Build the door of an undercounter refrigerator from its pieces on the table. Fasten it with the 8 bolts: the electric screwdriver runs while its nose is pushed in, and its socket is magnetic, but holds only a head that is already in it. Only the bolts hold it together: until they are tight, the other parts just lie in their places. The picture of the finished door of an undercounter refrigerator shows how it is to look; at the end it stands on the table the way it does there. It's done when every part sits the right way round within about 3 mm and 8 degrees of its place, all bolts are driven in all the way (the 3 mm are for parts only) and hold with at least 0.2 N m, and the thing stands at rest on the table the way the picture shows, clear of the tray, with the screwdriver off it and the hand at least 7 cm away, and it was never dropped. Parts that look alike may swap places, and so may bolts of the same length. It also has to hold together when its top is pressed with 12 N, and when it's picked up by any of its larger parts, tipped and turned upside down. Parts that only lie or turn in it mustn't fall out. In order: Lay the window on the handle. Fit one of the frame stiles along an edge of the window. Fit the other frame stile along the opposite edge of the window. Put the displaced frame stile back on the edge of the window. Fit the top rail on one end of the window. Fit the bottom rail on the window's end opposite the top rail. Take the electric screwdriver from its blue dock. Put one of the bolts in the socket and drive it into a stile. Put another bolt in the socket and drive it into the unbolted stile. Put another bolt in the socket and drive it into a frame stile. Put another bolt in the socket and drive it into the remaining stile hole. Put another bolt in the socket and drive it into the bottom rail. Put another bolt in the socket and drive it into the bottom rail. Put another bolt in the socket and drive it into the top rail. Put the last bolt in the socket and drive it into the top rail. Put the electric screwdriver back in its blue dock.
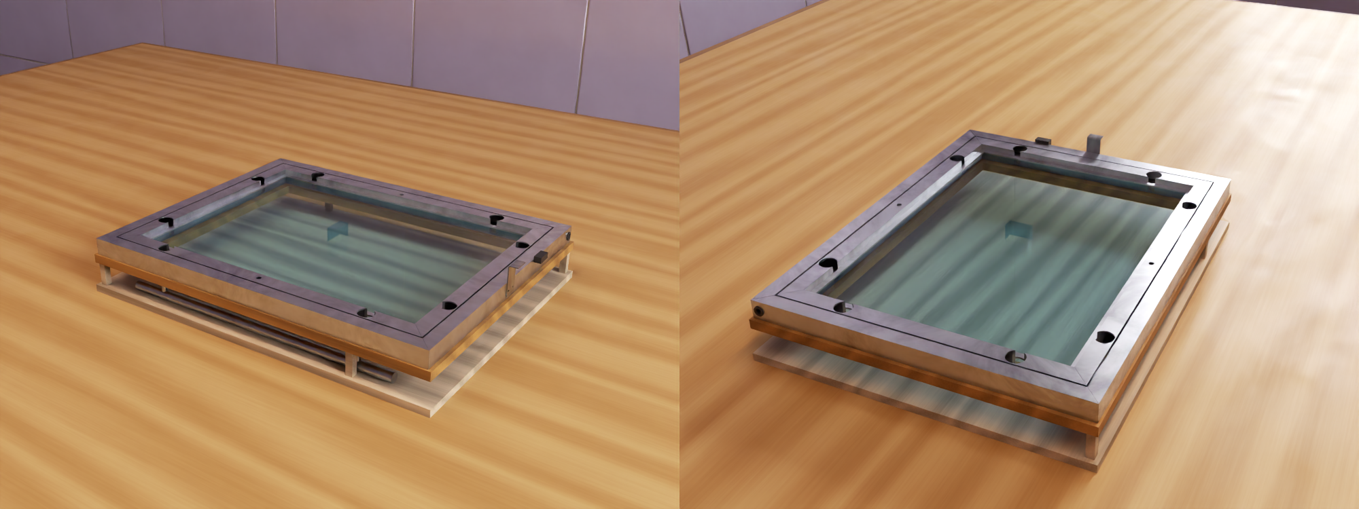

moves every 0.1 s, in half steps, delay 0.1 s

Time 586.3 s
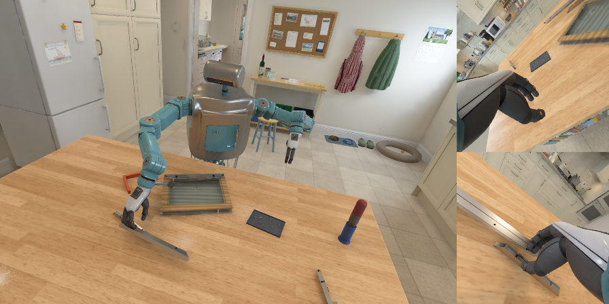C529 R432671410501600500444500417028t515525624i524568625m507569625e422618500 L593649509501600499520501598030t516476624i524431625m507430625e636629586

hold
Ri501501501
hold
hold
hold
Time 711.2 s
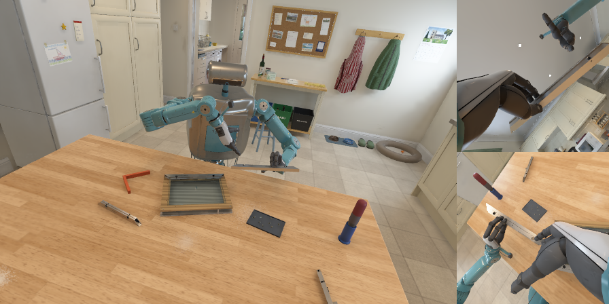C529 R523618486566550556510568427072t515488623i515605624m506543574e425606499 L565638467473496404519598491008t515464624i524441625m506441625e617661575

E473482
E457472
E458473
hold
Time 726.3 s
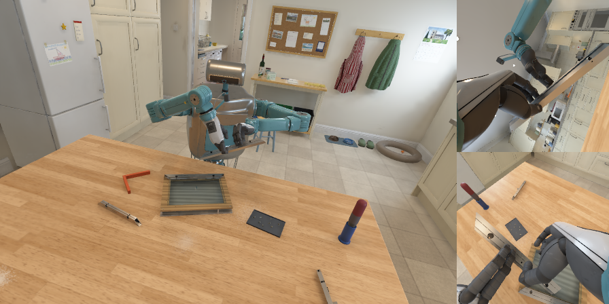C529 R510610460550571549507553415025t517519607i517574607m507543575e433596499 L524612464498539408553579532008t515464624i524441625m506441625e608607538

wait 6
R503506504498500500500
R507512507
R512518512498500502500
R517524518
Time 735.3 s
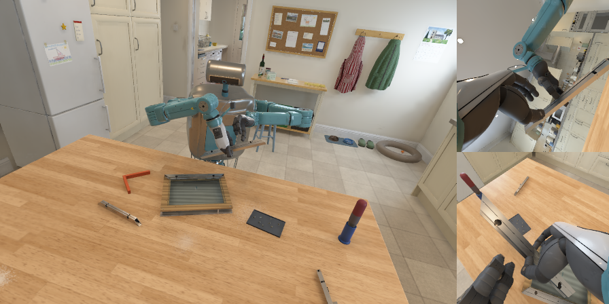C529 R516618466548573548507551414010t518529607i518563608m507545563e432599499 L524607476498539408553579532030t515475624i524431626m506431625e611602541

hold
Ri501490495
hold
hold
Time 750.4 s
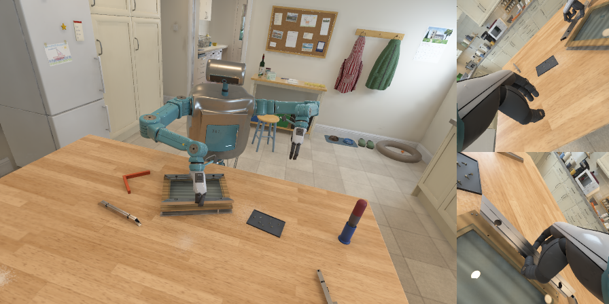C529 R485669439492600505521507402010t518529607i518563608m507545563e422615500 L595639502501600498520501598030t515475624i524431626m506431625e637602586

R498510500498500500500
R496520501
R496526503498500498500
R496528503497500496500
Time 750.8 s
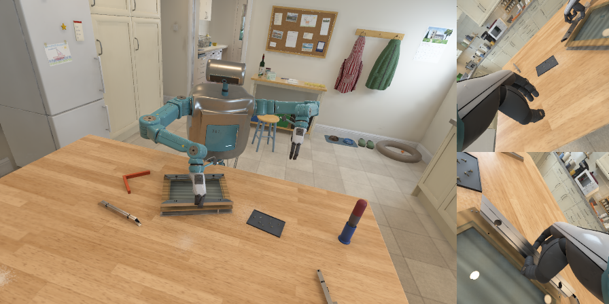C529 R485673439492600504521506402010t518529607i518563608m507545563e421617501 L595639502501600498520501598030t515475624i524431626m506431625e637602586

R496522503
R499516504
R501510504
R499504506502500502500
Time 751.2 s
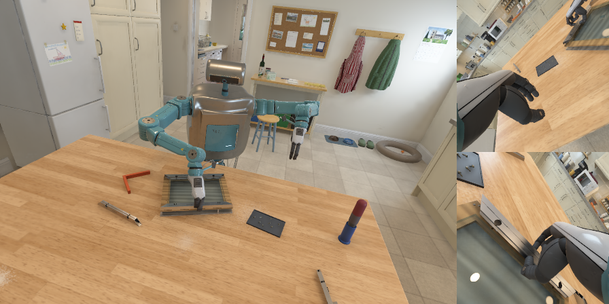C529 R484677440493600503521505402010t518529607i518563608m507545563e420619501 L595639502501600498520501598030t515475624i524431626m506431625e637602586

R499500508504500501500t499507496
R499500506508500501500
R501500504512500502500
R500502502514500502500
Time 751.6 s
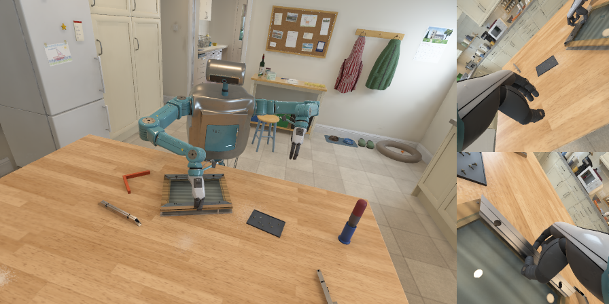C529 R484677441492599509521511403010t518529607i518563608m507545563e421619501 L595639502501600498520501598030t515475624i524431626m506431625e637602586

R500502500514500502500
R500502500510500501500
R500504500
R500506500
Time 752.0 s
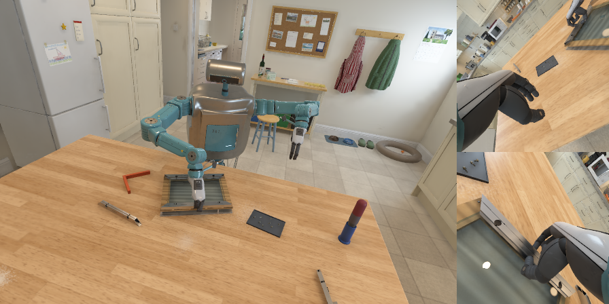C529 R484677441491598516520518404010t518529607i518563608m507545563e423618500 L595639502501600498520501598030t515475624i524431626m506431625e637602586

hold
R500504498
hold
R500504500
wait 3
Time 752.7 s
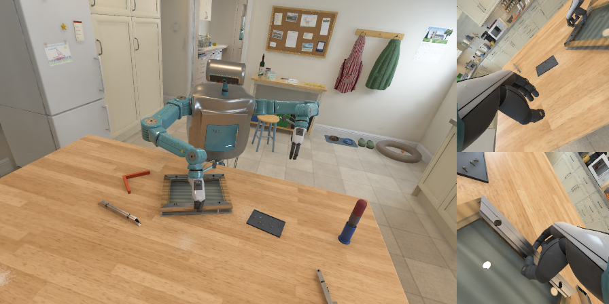C529 R484678441491598516520518404010t518529607i518563608m507545563e424619500 L595639502501600498520501598030t515475624i524431626m506431625e637602586

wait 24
Rt500507496
hold
hold
hold
R500504500500500502500
hold
hold
hold
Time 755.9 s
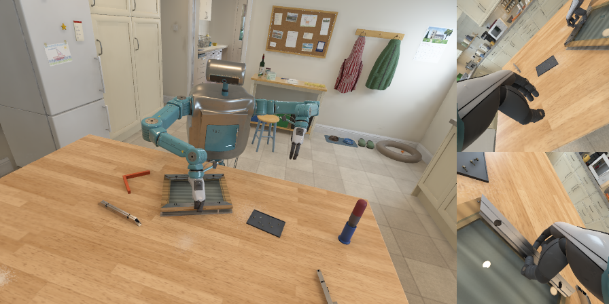C529 R484678441491598516520518404011t518528607i518564608m507545563e424619500 L595639502501600498520501598030t515475624i524431626m506431625e637602586

Rt500504499i501495498
R498502500t499500500i500499500
Rt500499500i500501500
Rt500498500i500502500
R500500500t500497501i500503500
R500500500t500496501i500503500
R500498500t499490500i499509500m500499504
R500496500t497489499i499509499m500498507
R500488500m500499509
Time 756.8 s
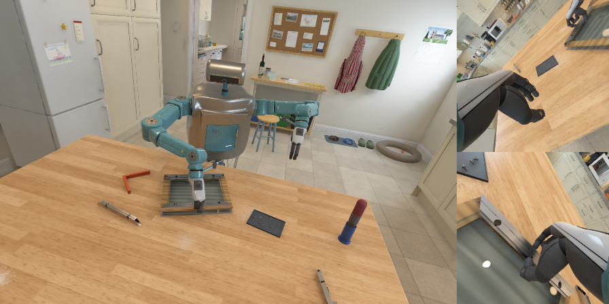C529 R484678441490598517520518404020t518522607i517570608m507544565e424618500 L595639502501600498520501598030t515475624i524431626m506431625e637602586

R498478502t499498499
R498468502t500501500m500501504e494478499
R500462500t501502500
R502464498m500500502
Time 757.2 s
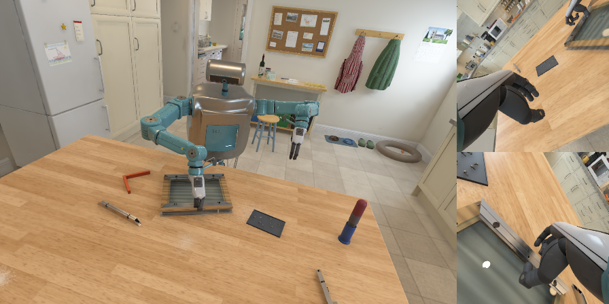C529 R484672441491598516520518404026t516518606i517575607m507544573e423615500 L595639502501600498520501598030t515475624i524431626m506431625e638603586

R500470500t500501500
R500482502
hold
hold
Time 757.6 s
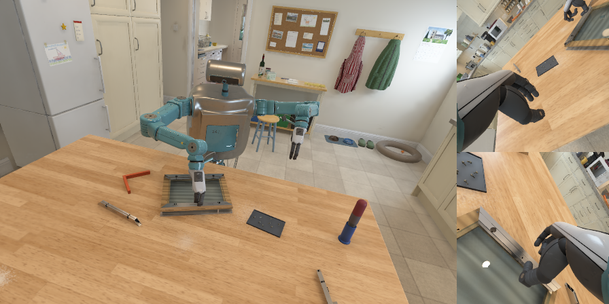C529 R484667441491598516520518404025t516519606i517575607m507543574e423613500 L595639502501600498520501598030t515475624i524431626m506431625e638603586

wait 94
B500500499
B500500491
B499500475
B499499458
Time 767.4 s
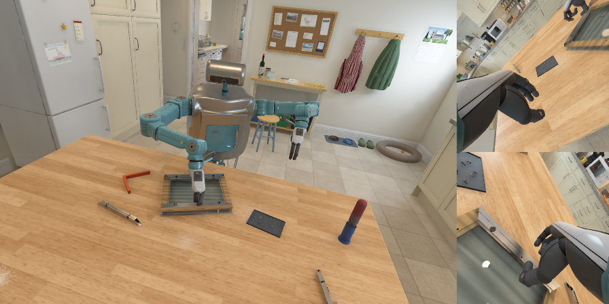C529 R478667442491598517517518403025t516519606i517575607m507543574e419613502 L591639499500600498523501597030t515475624i524431626m506431625e636603581

B498499446
B498499441
B498500445
B499500456
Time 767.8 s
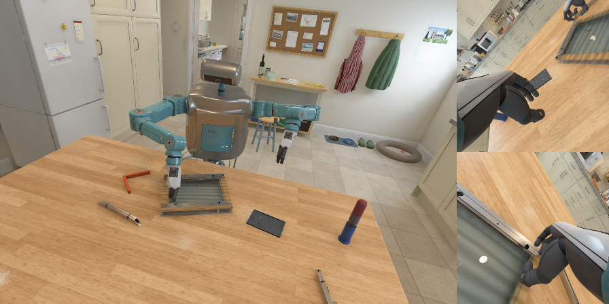C529 R452667448494598518502518402025t516519606i517575607m507543574e401613518 L572639487500600498538501593030t515475624i524431626m506431625e628603559

B499500472
hold
hold
hold
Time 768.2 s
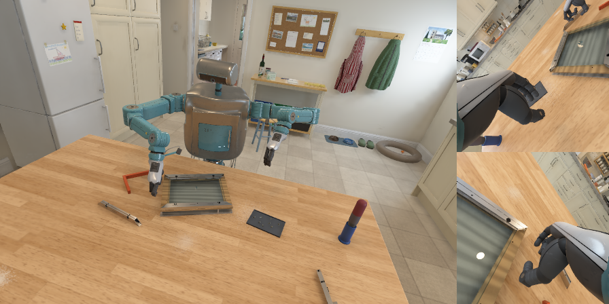C529 R440667452495598518495518402025t516519606i517575607m507543574e396613524 L562639482500600498544501590030t515475624i524431626m506431625e625603553

hold
hold
hold
hold
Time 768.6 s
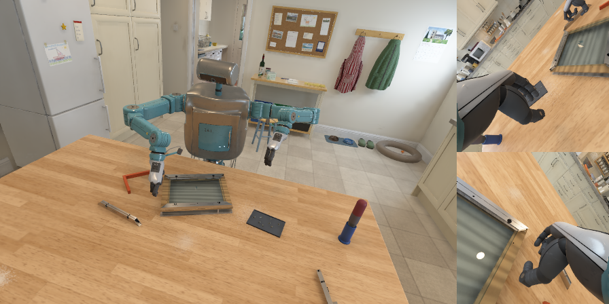C529 R440667452495598518495518402025t516519606i517575607m507543574e396613523 L563639482500600498544501590030t515475624i524431626m506431625e625603553

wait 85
R500496500
R500490500
R500480500
R500470500
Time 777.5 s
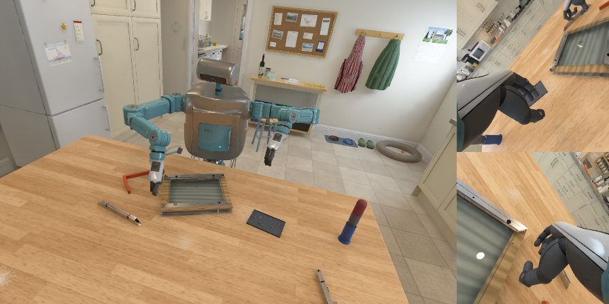C529 R440665452495598518495518402025t516519606i517575607m507543574e396612523 L563639482500600498544501590030t515475624i524431626m506431625e625603553

R498464501
R498462501
R500468500
R502478499
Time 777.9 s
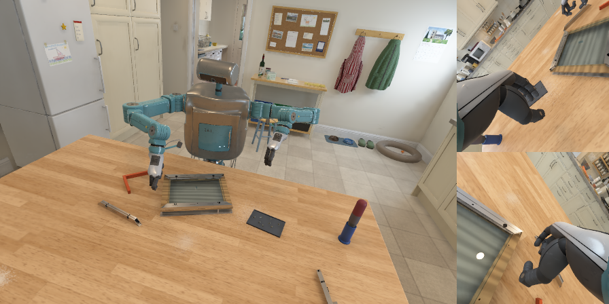C529 R440657452495598518495518402025t516519606i517575607m507543574e396609523 L563639482500600498544501590030t515475624i524431626m506431625e625603553

R502488499
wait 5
Ri500500501
Rt501497507i500505509m499500508
Rt501488515i501517517m498509529
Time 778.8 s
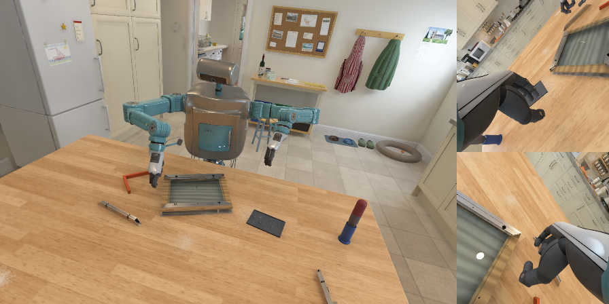C529 R440656452495598518495518402026t516519608i516576610m506543576e396609523 L563639482500600498544501590030t515475624i524431626m506431625e625603553

Rt500477516i503526515m499537546
Rt497474510i504524507m500560541
Rt499480503i506513501m501547523
Ri505505500m502528504
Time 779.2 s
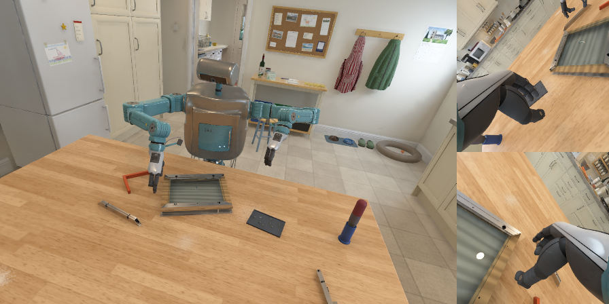C529 R440656452495598518495518402085t515495624i520604625m505586625e396609523 L563639482500600498544501590030t515475624i524431626m506431625e625603553

Rt500496499m501513499
hold
Rm500505500
hold
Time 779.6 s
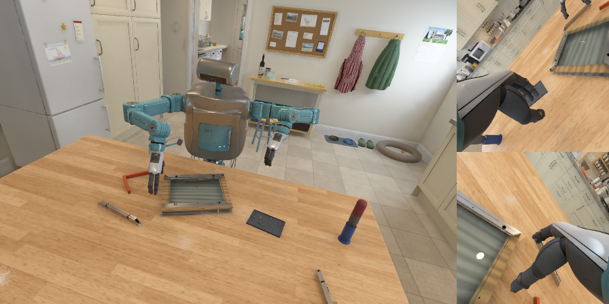C529 R440656452495598518495518402096t515488623i524605625m506606625e396609523 L563639482500600498544501590030t515475624i524431626m506431625e625603553

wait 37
R496500500t500509502i500496501m500496500
R486500497498504501500t500515502i500490501m500490500
R473502492496508500500t500516501i500489500m500488500
R452504483494514500500t500512500m500488500
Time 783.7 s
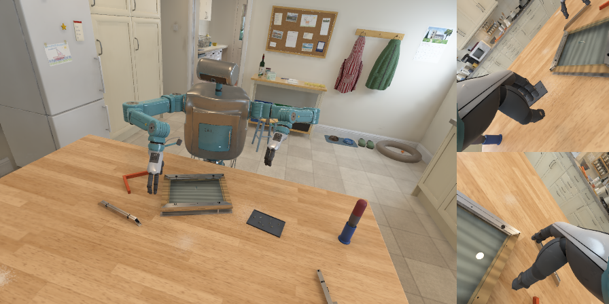C529 R439656451495598517493517402085t515498625i523597627m506600625e395609524 L563639482500600498544501590030t515475624i524431626m506431625e625603553

R432504479493518499500t500510500i500493499m500488500
R416506477490522498500t500512500i500489500m500488500e472502521
R407508474488524498500t500514500i500488500m500488500
R401508470487526501500t500511500i500488500m500488500
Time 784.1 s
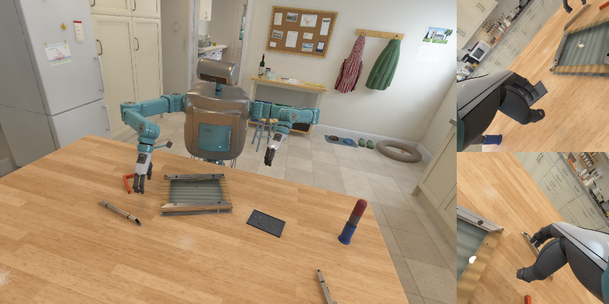C529 R423657446498599512480511403058t515512625i523585625m506585625e390610528 L563639482500600498544501590030t515475624i524431626m506431625e625603553

R402510468487526501500t500509500i500488500m500488500
R407512470487524501500t500507500i500488500m500489500
R417516474489522500500t500502499i500498499m500498499
R437526479491518499500t501510498i500496499m500496499e496508502
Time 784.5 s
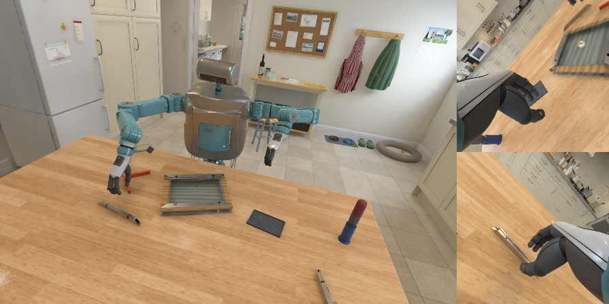C529 R403659440500600504463503407033t515523625i523571625m506571625e387613530 L563639482500600498544501590030t515475624i524431626m506431625e625603553

R456536484494512500500t501516496i499493499m500493498
R476542490496506502500t501517496i499491499m500491498
R492540497498504501500
R497532499t499489503i501503501m500503502
